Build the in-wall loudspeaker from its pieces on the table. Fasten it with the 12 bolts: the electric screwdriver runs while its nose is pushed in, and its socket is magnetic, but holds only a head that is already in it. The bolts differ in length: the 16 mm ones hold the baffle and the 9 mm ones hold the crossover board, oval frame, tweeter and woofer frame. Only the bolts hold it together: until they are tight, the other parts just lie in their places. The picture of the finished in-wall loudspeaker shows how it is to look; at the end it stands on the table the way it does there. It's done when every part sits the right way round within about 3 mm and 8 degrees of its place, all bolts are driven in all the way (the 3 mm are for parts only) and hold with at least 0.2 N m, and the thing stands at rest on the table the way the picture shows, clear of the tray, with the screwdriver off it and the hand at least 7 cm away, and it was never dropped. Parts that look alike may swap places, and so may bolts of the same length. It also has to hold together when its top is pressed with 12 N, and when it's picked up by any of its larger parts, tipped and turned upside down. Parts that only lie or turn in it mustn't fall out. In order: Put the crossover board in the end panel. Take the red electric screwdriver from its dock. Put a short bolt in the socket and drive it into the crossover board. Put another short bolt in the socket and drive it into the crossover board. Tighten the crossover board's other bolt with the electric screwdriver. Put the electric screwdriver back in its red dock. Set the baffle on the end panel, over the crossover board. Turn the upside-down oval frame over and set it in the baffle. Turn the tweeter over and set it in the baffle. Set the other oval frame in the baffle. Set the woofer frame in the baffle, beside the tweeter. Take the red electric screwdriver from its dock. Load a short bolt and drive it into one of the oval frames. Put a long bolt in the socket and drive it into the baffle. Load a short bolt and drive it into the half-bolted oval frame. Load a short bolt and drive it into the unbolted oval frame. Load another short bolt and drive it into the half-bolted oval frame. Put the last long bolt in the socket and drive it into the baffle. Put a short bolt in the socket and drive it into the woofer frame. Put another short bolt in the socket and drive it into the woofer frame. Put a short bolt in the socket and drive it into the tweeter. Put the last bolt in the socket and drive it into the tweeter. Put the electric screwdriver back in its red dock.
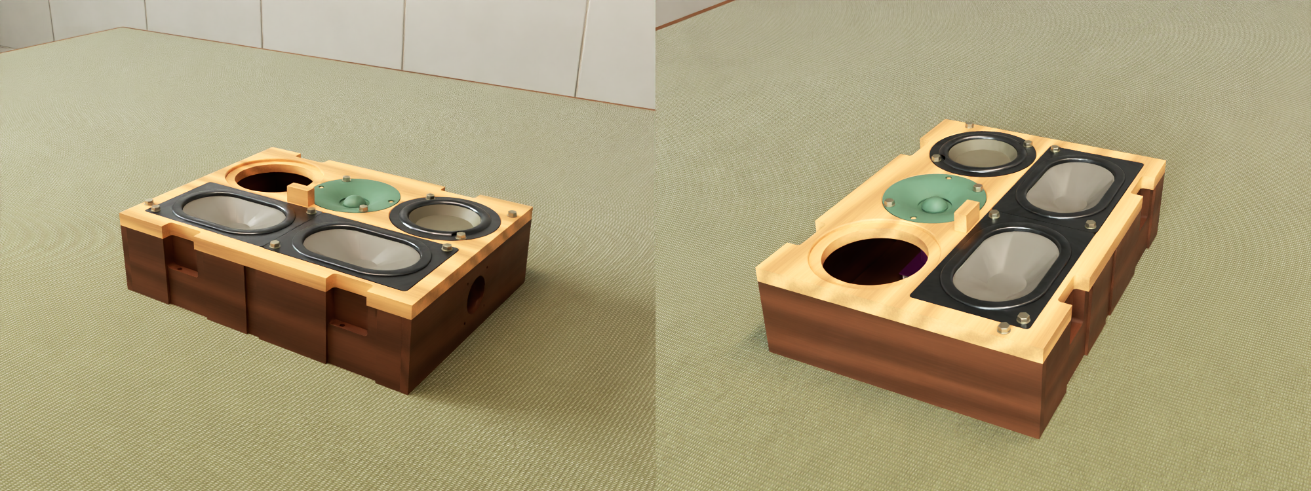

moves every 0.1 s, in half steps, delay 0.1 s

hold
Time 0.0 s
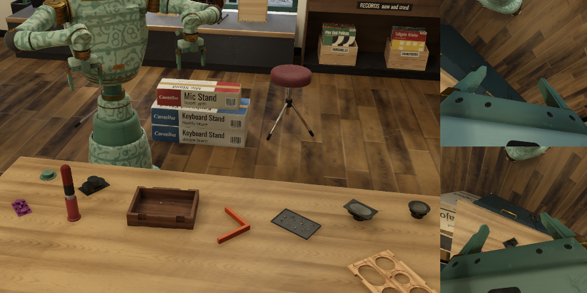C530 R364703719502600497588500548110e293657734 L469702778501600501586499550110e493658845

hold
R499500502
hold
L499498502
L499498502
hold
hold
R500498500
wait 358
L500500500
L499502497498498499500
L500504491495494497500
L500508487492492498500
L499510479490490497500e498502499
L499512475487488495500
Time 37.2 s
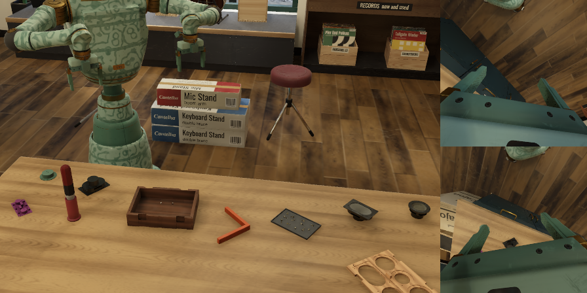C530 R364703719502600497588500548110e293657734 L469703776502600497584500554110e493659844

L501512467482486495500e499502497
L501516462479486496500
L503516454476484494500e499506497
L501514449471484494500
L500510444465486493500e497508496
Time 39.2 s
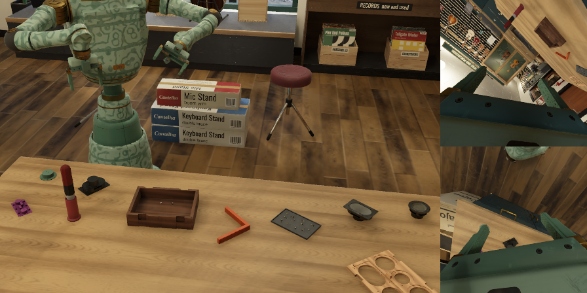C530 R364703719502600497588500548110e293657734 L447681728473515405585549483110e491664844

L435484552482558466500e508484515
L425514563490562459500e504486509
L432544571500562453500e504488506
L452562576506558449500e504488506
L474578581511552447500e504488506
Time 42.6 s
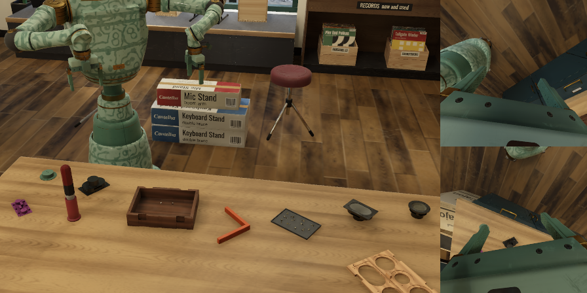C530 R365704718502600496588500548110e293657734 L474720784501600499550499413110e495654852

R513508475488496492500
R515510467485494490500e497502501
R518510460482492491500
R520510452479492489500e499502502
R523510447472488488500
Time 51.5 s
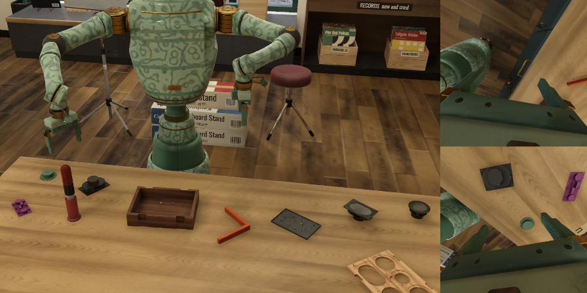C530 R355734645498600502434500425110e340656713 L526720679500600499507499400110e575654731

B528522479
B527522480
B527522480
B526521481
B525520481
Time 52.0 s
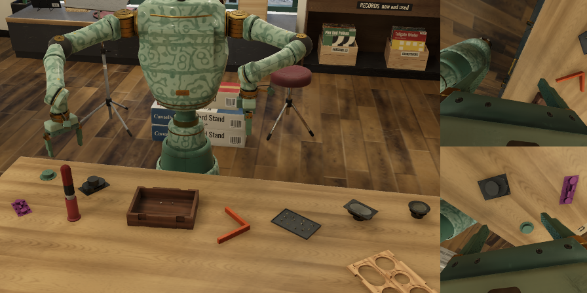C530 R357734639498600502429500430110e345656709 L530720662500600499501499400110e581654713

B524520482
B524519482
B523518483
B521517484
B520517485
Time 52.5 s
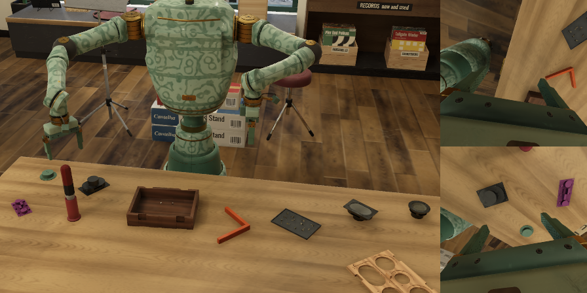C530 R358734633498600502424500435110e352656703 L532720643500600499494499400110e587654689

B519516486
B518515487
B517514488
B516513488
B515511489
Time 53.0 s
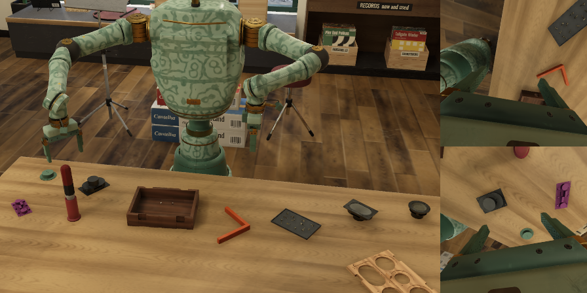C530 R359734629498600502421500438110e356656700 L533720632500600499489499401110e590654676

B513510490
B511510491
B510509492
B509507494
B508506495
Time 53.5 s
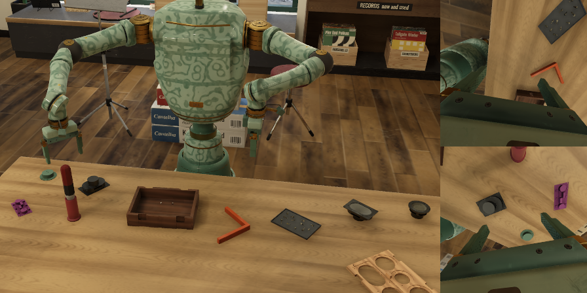C530 R359734626498600502419500441110e358656697 L533720623500600499486499401110e592654665

B506505495
B505504496
B503503498
hold
hold
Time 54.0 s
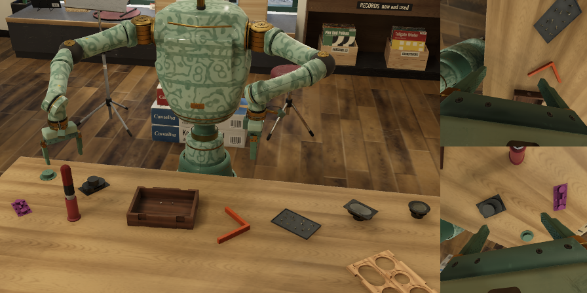C530 R359734625498600502419500442110e359656695 L534720620500600499485499401110e593654660

hold
hold
hold
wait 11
R500498500
Re494508504 L500498500e504510497
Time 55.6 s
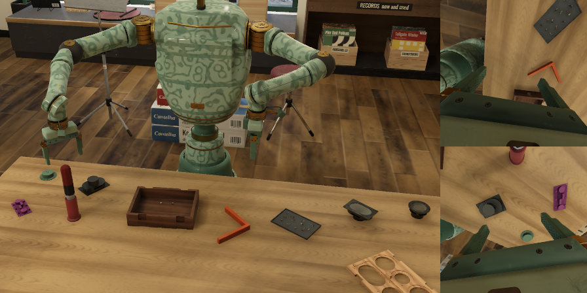C530 R359734625498600502419500442110e360656695 L533720620500600499485499401110e593654660

hold
R501498503e488514505 L501498503e505516498
hold
Re489516503 Le505520496
Re489516503 Le505520496
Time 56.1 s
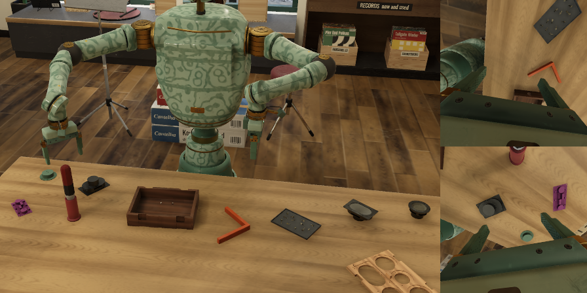C530 R359734625498600502419500442110e358658696 L534720620500600499485499401110e594657660

Re487522504 L500500500e505524494
Re487520504 Le505520494
Re487522503 Le505524494
Re489522503 Le504526493
Re489524503 Le504526493
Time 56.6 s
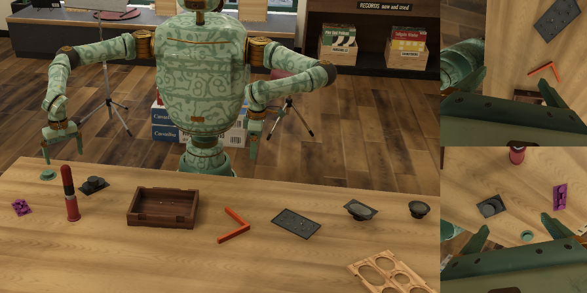C530 R359734625498600502419499442110e354665697 L533719620500600499485499401110e595664658

R500498500e489526503 Le504526493
Re487528503 Le505528491
Re488528501 Le503528490
Re488530501 Le503530490
Re488532501 Le501530489
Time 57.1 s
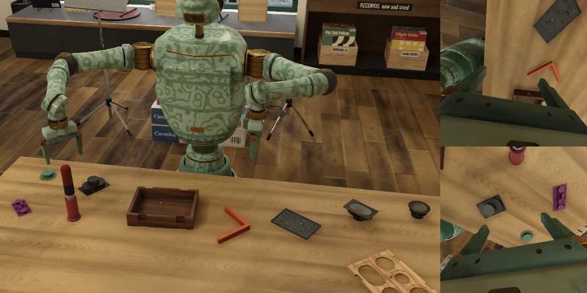C530 R359734625498600502419499442110e352670698 L533719620500600499485499401110e596670656

Re491532500 Le501530489
Re491530500 Le501530489
Re492530498 Le501528489
Re492532498 Le500528487
Re492530498 Le499528488
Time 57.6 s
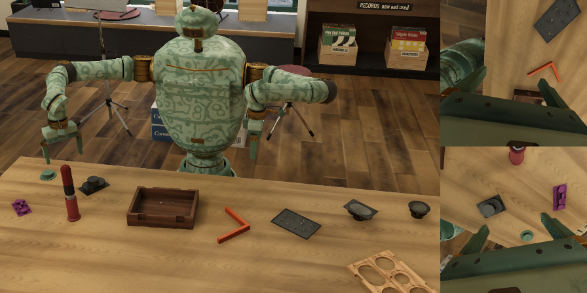C530 R359734625498600502419499442110e349678698 L533719620500600499485499401110e596677654

Re493528496 Le499526488
R501500503e493528496 Le499524488
Re496528495 Le499524488
Re496526495 Le498522490
Re496522494 L499500502
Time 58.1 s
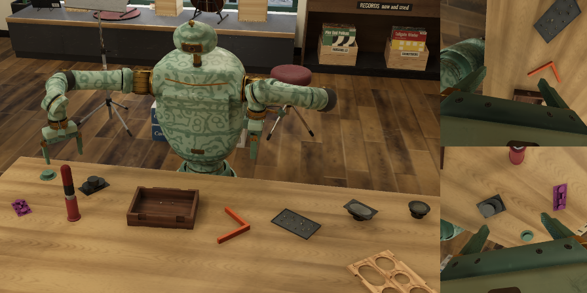C530 R359734625498600502418499442110e347686697 L533719620500600499485499401110e596684651

hold
Re496518494 L500502500e499514493
R500498500
Re498520495 Le499516493
R500500500 L500500500
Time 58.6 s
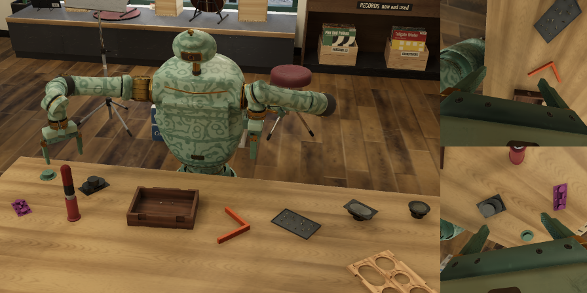C530 R359734625498600502419500442110e347691696 L533720620500600499485499401110e596688649

hold
hold
hold
hold
hold
hold
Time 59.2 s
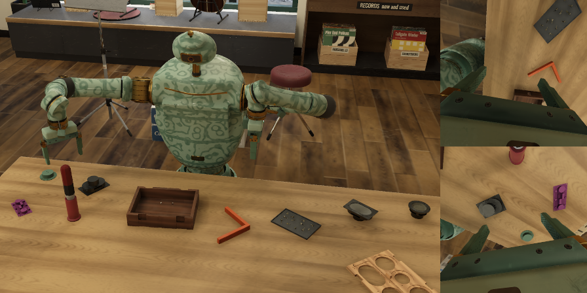C530 R359734625498600502419500442110e346692696 L533720620500600499485499401110e595689648

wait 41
B502497500
B505489500
B509482501
R496502500 B510480501
B507486500
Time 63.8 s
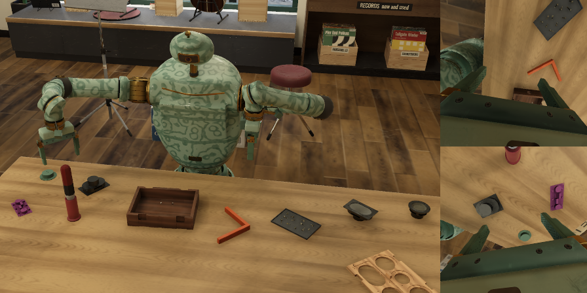C530 R355734624498600502419499442110e342692694 L529720619500600499485499401110e591689647

hold
hold
hold
hold
hold
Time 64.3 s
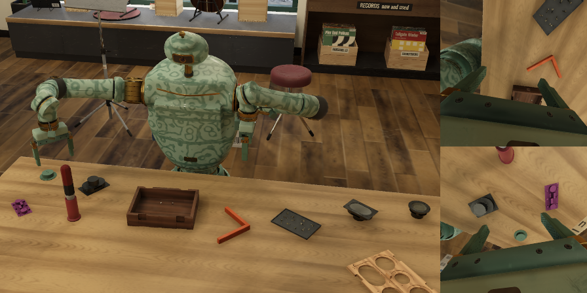C530 R352734623498600502419500442110e339692693 L526720618500600499485499401110e588689646

hold
hold
hold
hold
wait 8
R500500500500500500460
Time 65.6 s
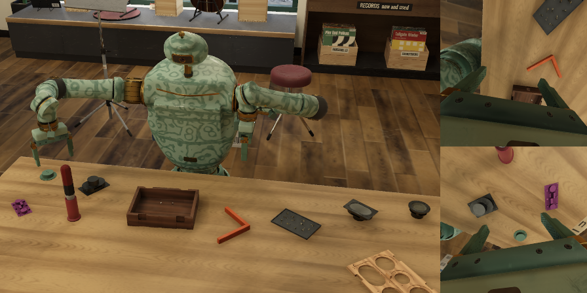C530 R351734623498600502419500442110e339692693 L526720618500600499485499401110e587689646

R493504496500500500460
R485512490500500500460
R467526476500500500488
R452542462
R441552454
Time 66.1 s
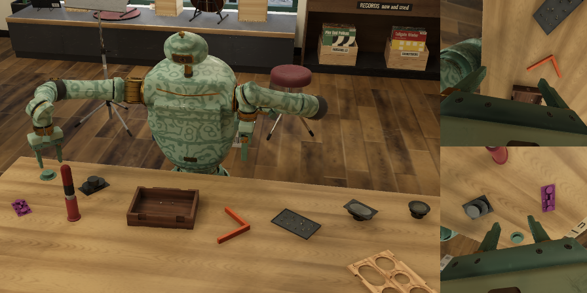C530 R347738619498600503419500442058e339693691 L526720618500600499485499401110e587689646

R434554453
R432554454
R432556454
R438552459
R448544466
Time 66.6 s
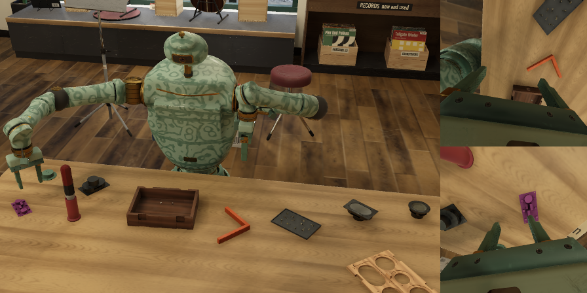C530 R330753607499600503418501442058e344698680 L526720618500600499485499401110e587689646

R466530478
R483522489
R493512496
R498508499
hold
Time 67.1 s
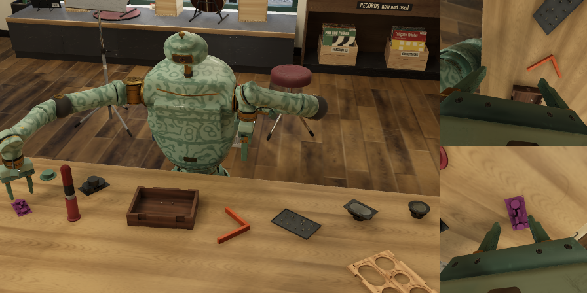C530 R323759603498600503419500442058e348702672 L526720618500600499485499401110e587689646

hold
hold
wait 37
R499504502
R495514502
R490528502500498500500
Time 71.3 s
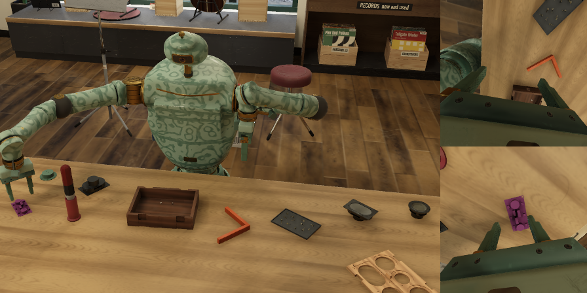C530 R323761603498600502419500442058e348703672 L526720618500600499485499401110e587689646

R486544502
R485550503
R489542503
R496528503
R500516500
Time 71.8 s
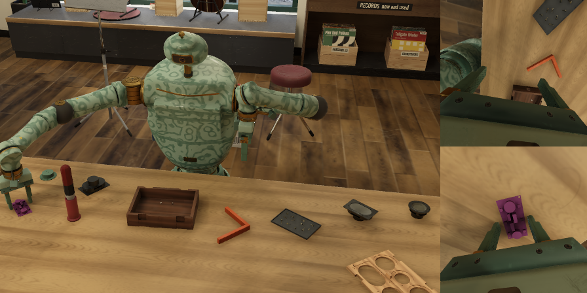C530 R320771603498600503419500441058e349707671 L525720617500600499485499401110e587689646

R499510502
hold
hold
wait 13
R500496500
hold
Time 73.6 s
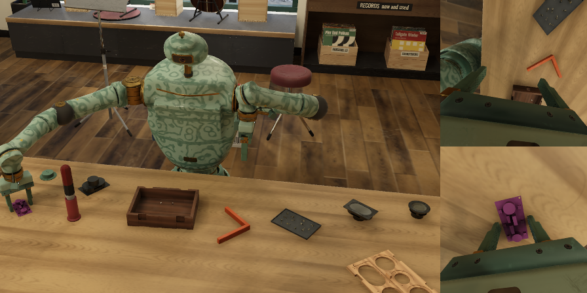C530 R320773603498600502419500441058e349709671 L526720618500600499485499401110e587689646

hold
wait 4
R500498500502500501460
R500498500502500501460
R502498501500500500460
R501498503498500499490
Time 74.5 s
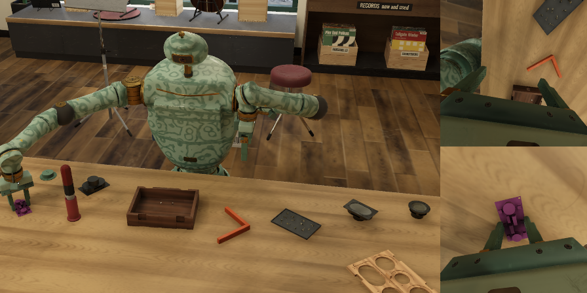C530 R320773603498600503419500441041e350709670 L526720618500600499485499401110e587689646

R499498502500500500490
R500498500500500500490
hold
hold
hold
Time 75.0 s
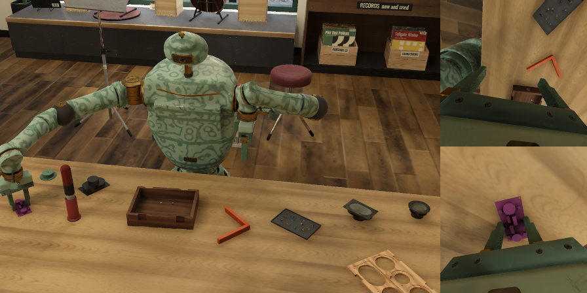C530 R320773603498600503419500441041e350709670 L526720618500600499485499401110e587689646

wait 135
R499496502
R501490503
R504480505500498500500
R509468509500496500500
R525460522500488500500
R542458537500480500500
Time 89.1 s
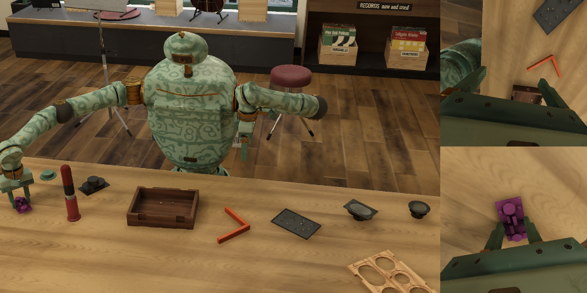C530 R321769604498600503420500440041e348707672 L526720617500600499485499401110e587689646

R561462552500472500500
R575464559501468498500
R583464563501464498500
R583464561502462496500
R584470550503460499500
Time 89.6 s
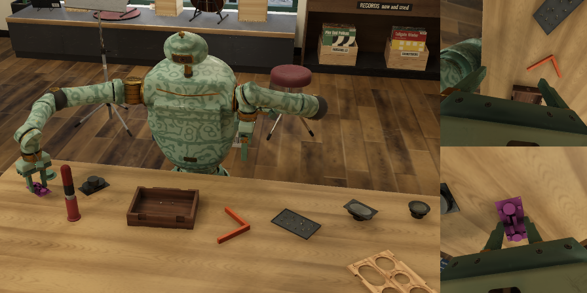C530 R337759616496600501437498422041e339701690 L526720618500600499485499401110e587689646

R587476536503456499500
R593486521503450499500
R602492507501446498500
R607498501501444498500
R608498499501444498500
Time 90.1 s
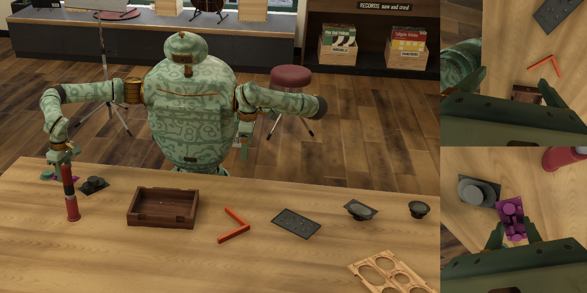C530 R361754623495600500474499403041e338699693 L526720618500600499485499401110e587689646

R609498498501444498500
R610498496501442498500
R608500495501442498500
R606498496501444498500
R604498495498444499500
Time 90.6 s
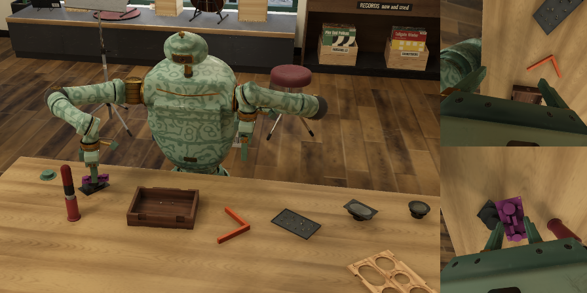C530 R389754622496600499525500403041e344698680 L526720618500600499485499401110e587689646

R604498495498444499500
R604500495501444498500
R606500496501444498500
R603498492498444499500
R601498487498446499500
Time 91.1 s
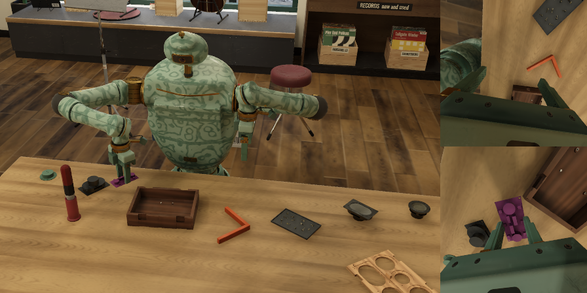C530 R417754621497600498569500427041e357696663 L526720617500600499485499401110e587689646

R592496469501448498500
R582496450501452498500
R574492435498454499500
R571490427498456499500
R564490427498460499500
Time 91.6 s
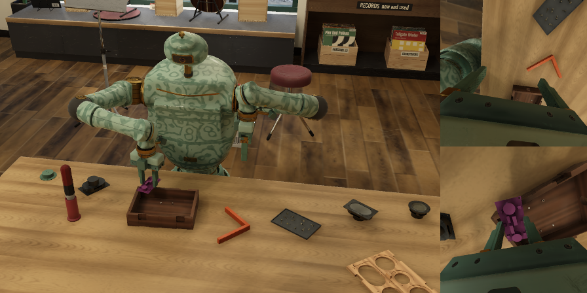C530 R443753610499600497595500470041e382692646 L526720617500600499485499401110e587689646

R551494436498468499500
R534496455496478498500
R518500473496488498500
R505502489
hold
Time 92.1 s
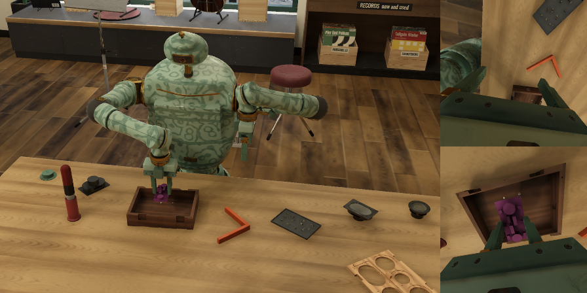C530 R453752598500600496600499491041e394692643 L526720617500600499485499401110e587689646

R500500500
hold
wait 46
R499504502
R500514500500498500500
R502530501
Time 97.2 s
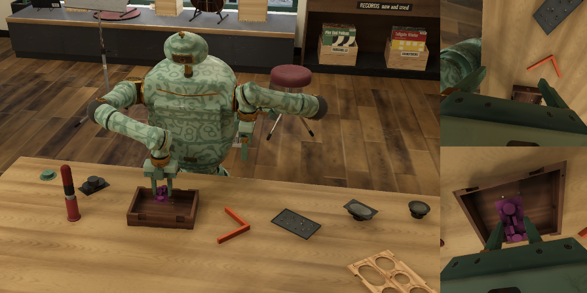C530 R453754598501600496600499491041e394692643 L526720618500600499485499401110e587689646

R504548500
R504558502
R504556502
R501546503497500501500
R501532503
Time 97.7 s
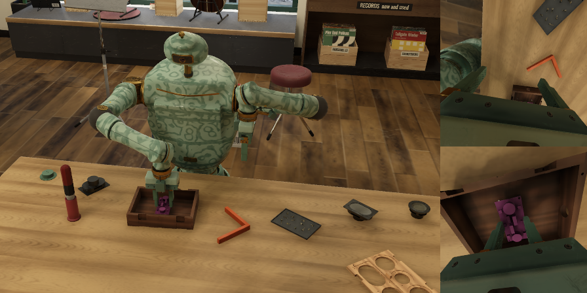C530 R454766598500600496600499492041e395699642 L526720617500600499485499401110e587689646

R499520502
R500510500
R500504500
hold
hold
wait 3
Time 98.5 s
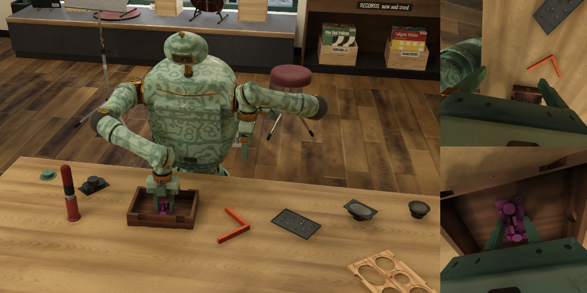C530 R454770598500600495600500492041e395702641 L526720618500600499485499401110e587689646

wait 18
R500502500500500500517
hold
hold
hold
hold
hold
R499490502
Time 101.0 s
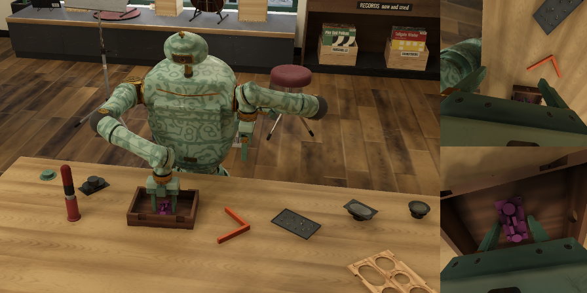C530 R454771598500600495600500492058e395702641 L526720618500600499485499401110e587689646

R499472502
R502448501
R502426501
R504420502
R502432501
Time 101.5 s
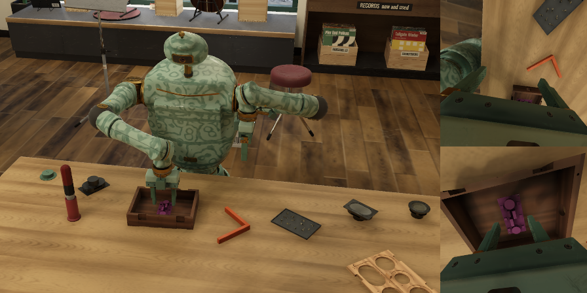C530 R454759598500600495600500492058e395694642 L526720617500600499485499401110e587689646

R500454500
R500478500
hold
hold
hold
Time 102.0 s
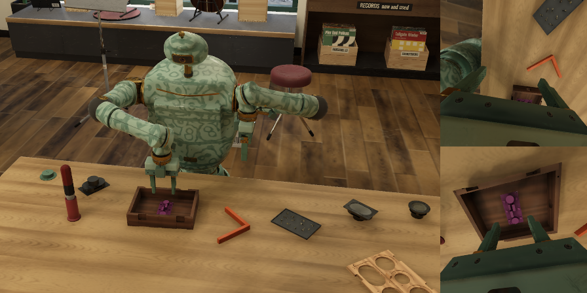C530 R454751598500600495600500492058e395690643 L526720617500600499485499401110e587689646

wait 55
R499496502
R499492502
R497482501
R494468499500502500500
R485446499500506500500
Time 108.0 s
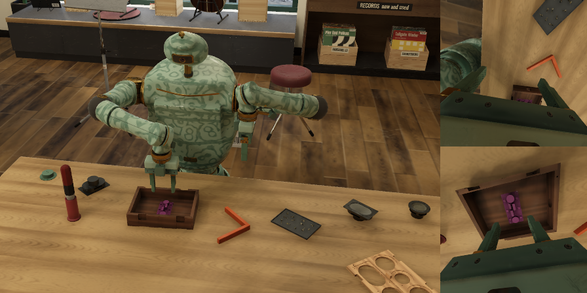C530 R453748597500600495600500491058e395688643 L526720617500600499485499401110e587689646

R476426499500508500500
R470410501501510498500
R471402499501510498506
R470402498502510501500
R466404496502512501500
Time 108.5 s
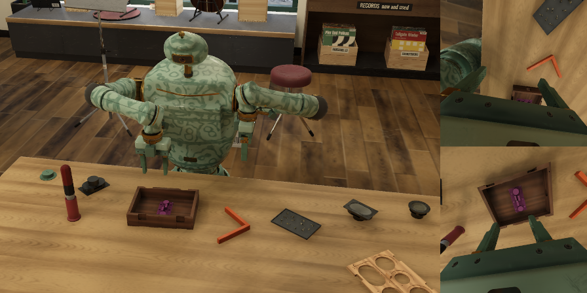C530 R447728597501600495599499484064e392678647 L526720618500600499485499401110e587689646

R463408497500512500500
R456416498500514500500
R443436498500518500500e484474519
R427458494500524500500
R411484490502530501500
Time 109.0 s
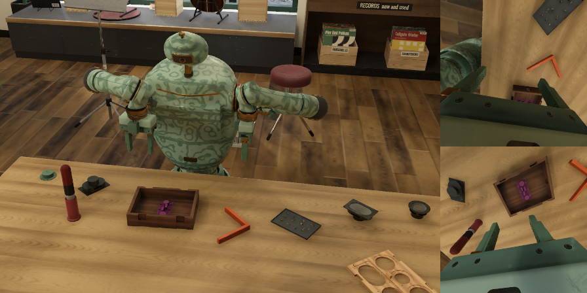C530 R433707595500600496595499468064e389666653 L526720618500600499485499401110e587689646

R403496488502534501500
R401500492500534500500
R400500494499534502500
R400498494501534503500
R398498493502534501500
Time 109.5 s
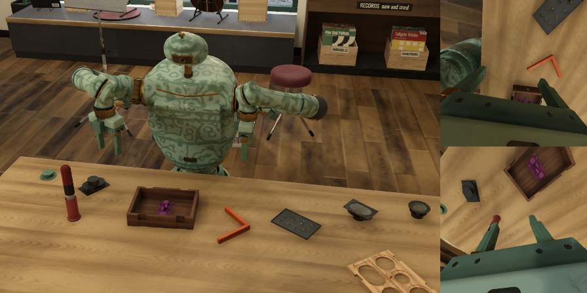C530 R407706592499600497581499441064e378667658 L526720618500600499485499401110e587689646

R400500494500534500500
R402506494500532500500
R404516494499532502500
R409526494501530503500
R424532495502526501500
